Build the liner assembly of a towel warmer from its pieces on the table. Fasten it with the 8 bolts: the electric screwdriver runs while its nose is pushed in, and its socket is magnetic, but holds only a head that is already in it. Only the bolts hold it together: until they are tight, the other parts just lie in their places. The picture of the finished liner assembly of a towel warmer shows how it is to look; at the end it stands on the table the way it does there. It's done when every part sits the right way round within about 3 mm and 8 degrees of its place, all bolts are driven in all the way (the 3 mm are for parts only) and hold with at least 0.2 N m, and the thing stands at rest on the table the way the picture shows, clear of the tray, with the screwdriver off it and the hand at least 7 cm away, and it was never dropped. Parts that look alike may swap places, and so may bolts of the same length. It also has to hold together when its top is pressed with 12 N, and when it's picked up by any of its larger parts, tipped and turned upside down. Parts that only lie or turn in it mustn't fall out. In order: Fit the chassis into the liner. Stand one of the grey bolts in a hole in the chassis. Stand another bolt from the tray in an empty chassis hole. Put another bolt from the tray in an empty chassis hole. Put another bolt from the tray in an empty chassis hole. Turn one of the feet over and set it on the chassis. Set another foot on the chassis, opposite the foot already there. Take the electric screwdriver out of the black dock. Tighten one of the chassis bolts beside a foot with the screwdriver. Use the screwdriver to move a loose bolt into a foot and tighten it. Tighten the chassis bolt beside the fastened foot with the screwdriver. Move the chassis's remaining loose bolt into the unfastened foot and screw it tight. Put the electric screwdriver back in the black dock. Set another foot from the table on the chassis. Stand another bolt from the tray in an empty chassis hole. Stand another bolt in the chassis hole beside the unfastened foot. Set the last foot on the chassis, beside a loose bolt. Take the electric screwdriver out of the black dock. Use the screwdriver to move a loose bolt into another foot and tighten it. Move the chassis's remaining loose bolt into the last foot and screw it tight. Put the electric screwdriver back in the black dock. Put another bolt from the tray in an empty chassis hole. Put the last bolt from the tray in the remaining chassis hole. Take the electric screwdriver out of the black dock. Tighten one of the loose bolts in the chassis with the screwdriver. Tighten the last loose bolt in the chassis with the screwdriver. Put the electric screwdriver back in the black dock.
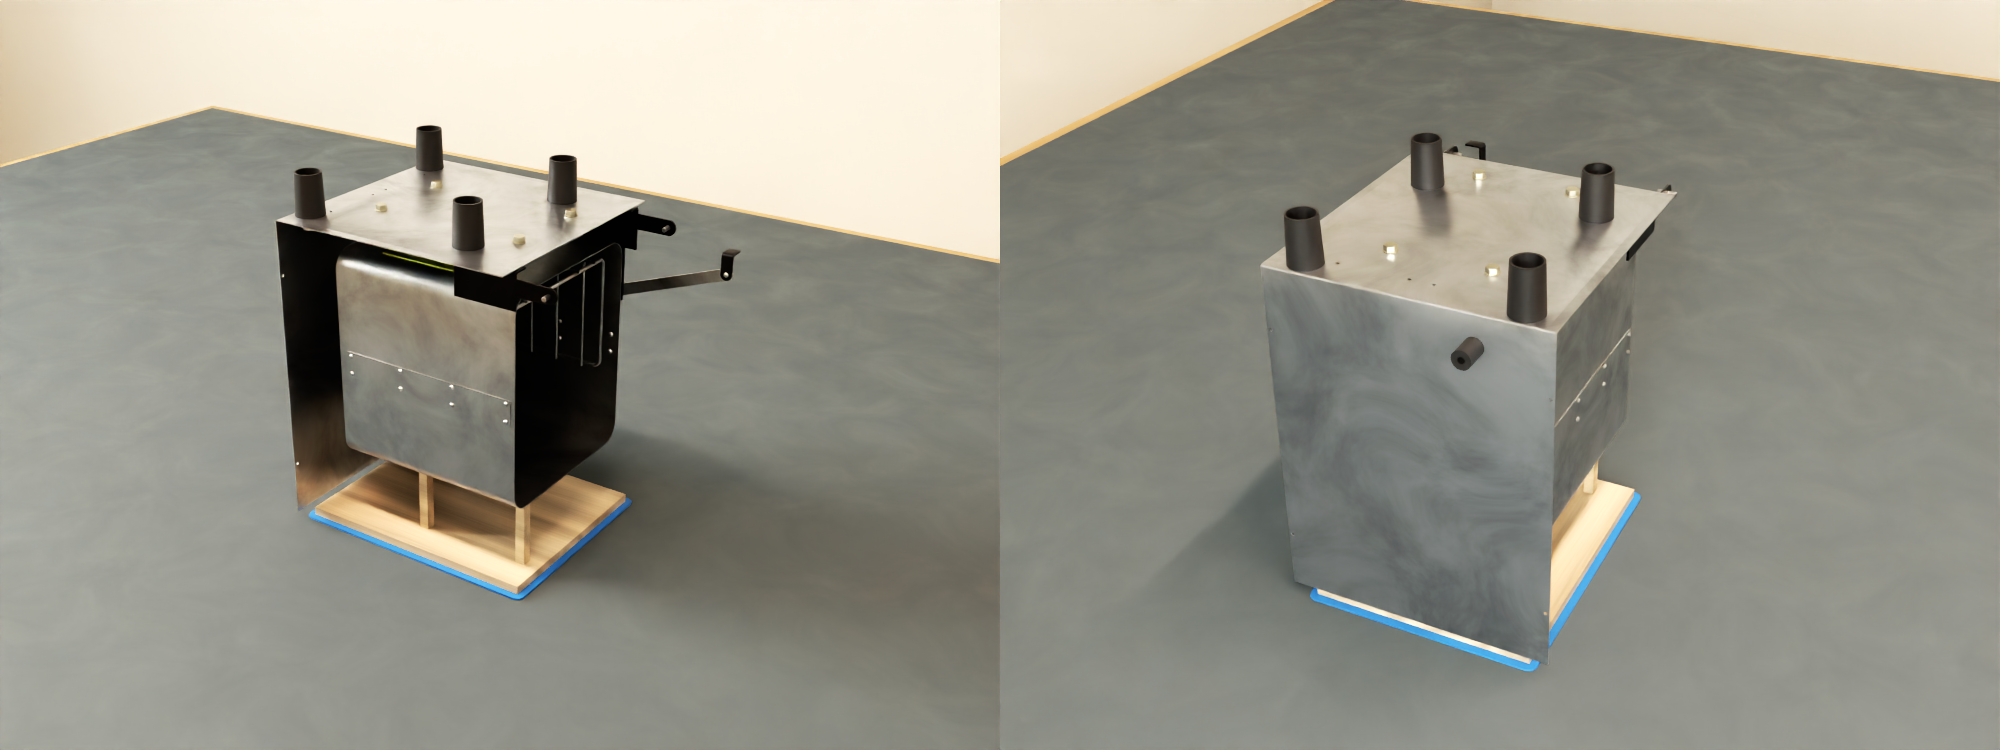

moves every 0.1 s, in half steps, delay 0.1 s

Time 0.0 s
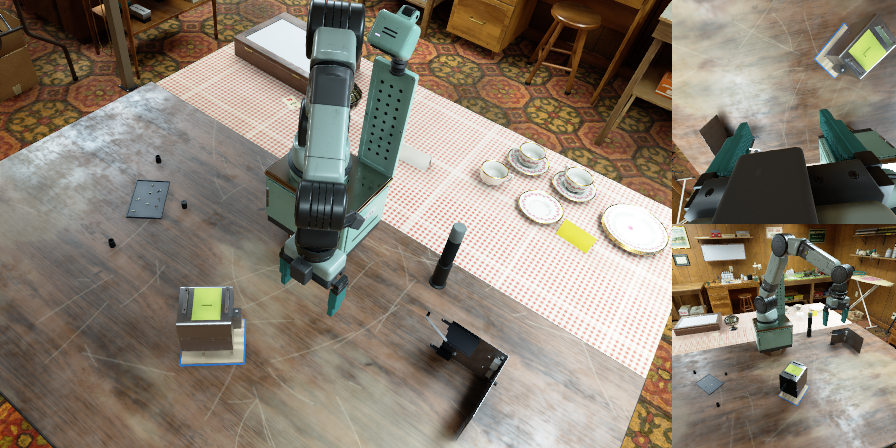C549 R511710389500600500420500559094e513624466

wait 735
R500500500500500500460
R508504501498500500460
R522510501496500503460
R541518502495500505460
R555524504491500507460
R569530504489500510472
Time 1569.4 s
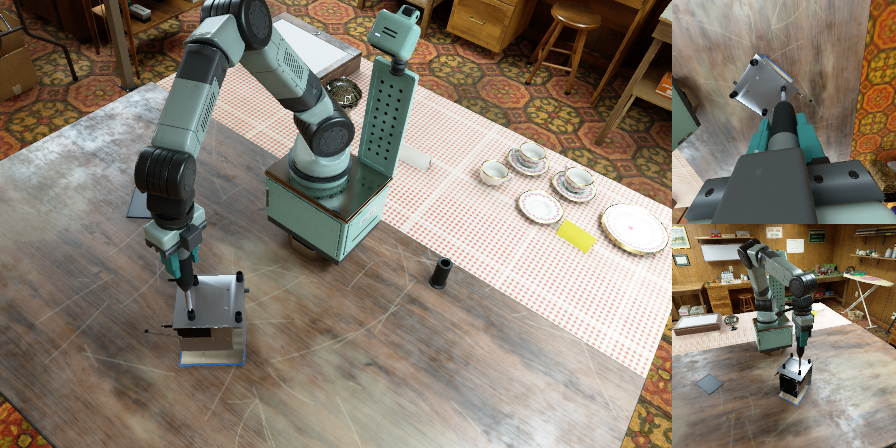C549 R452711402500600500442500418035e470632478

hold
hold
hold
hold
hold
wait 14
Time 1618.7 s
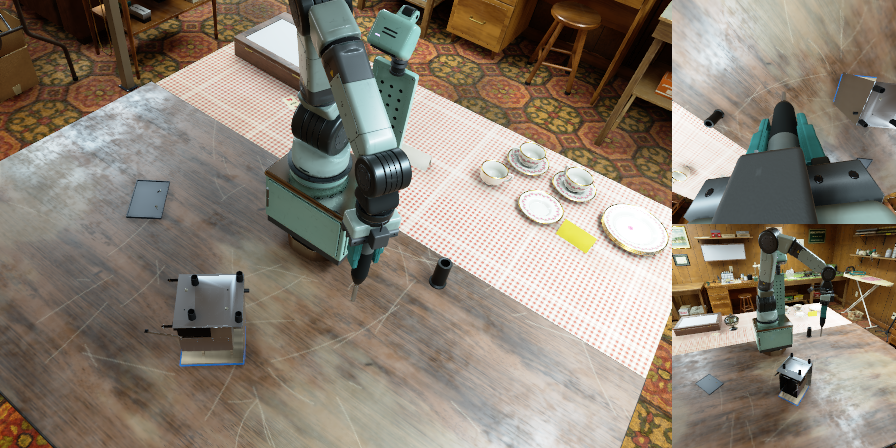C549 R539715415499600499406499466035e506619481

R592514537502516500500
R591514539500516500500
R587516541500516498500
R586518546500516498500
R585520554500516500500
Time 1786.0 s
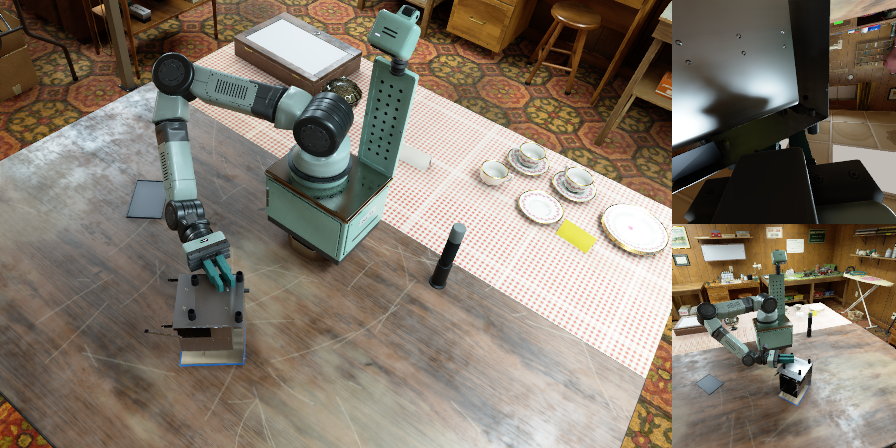C549 R468752420554499416584503554016e427701532

hold
hold
hold
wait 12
R498490502
R497478507
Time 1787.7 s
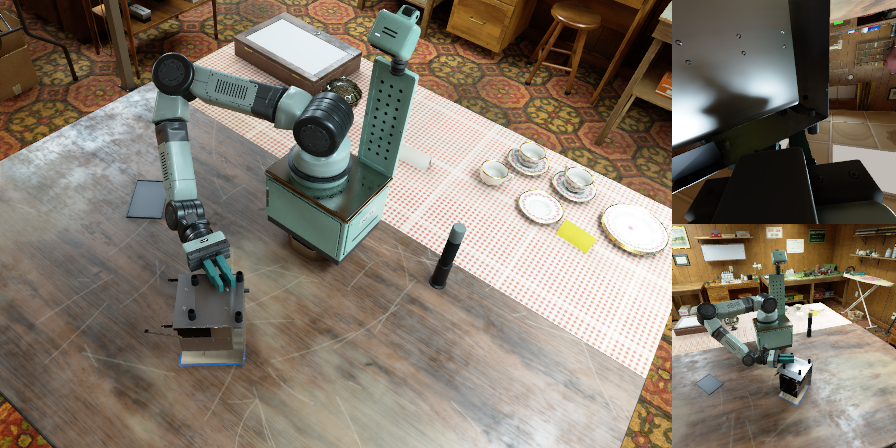C549 R468752420554499416584503554016e427701532

R492468513
R489462520
R491472518e512484528
R497490507e509524535
Re509544535
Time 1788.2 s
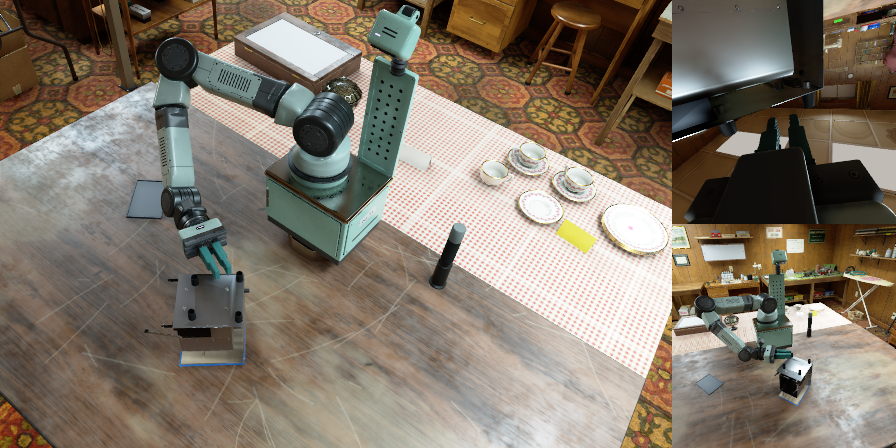C549 R466745424554499416584503554016e429694537

R500498500500498500538e509544531
R512490498505496505500
R528482498508492513500
R553484488513486518500e494444471
R573490477515480522500
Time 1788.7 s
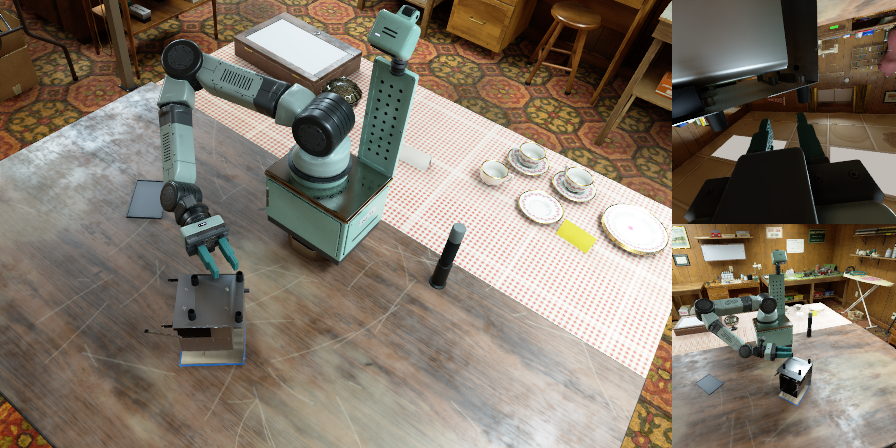C549 R468743424556504417583505556042e430697541

R587494471518476526500
R593494470518472528500
R599494471516466528500
R599494475514466526500
R604492480512466526500
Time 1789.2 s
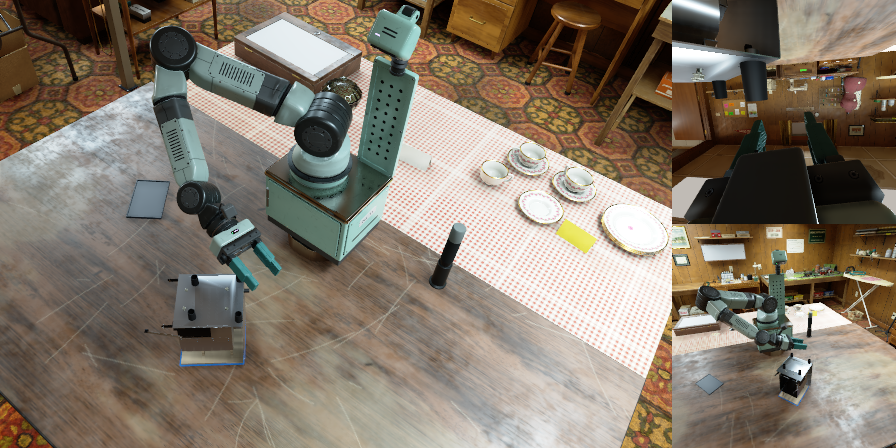C549 R492740417570531436564513576054e429676518

R605492486510464527500
R602494493508464527500
R605494500506464529500
R602494509502466530500
R599496515501466530500
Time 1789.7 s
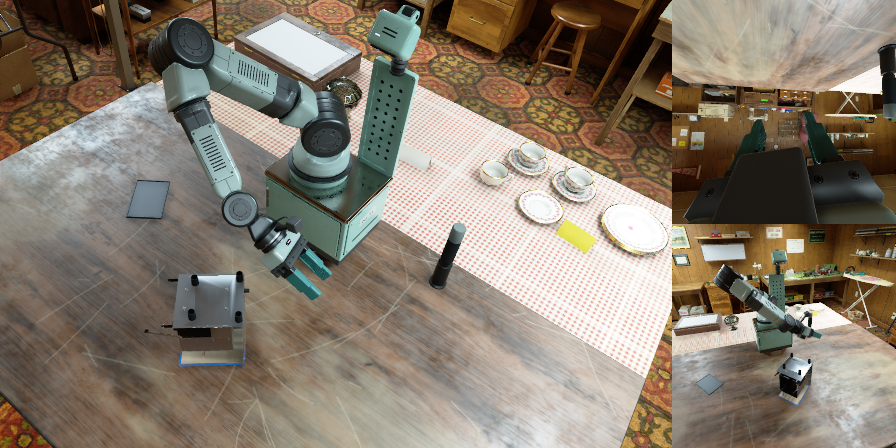C549 R521739414575556465531518593054e444652487

R600496521501464532500
R597498524499464533500
R597498528501464530500
R597498528501462530500
R594496532500460528500
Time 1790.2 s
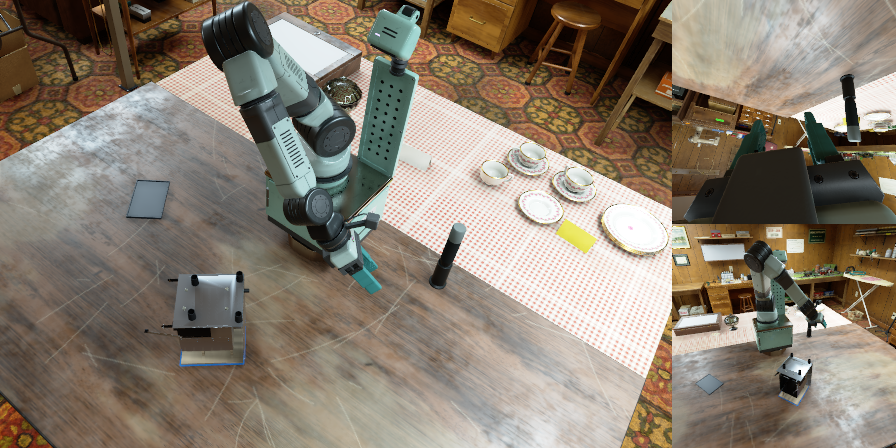C549 R548738420563577488492522597054e475633469

R593494539500460526500
R590494547496460527500
R585496552494460525500
R582496560492458526500
R574496564490458526500
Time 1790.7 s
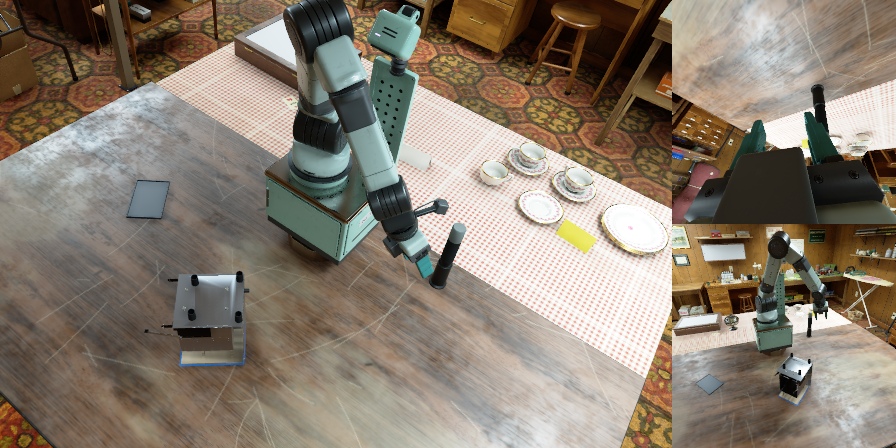C549 R575737434540592507448517584054e513623469

R570496572487458524500
R564498577485460524500
R561498580485460524500e560498523
R556498576487462524500e550506507
R549500571489466522500e543512491
